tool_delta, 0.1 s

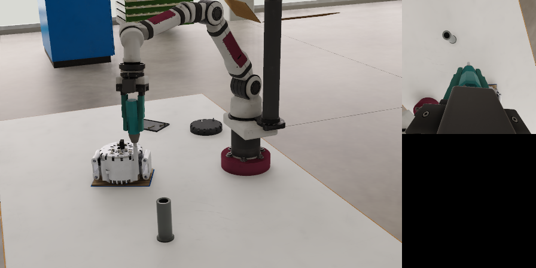R -197 524 1413, -3 99 -15, -98 0 19, 31. Camera 1561, -1 36 93, 100 2 0

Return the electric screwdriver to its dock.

R539469506502501482470
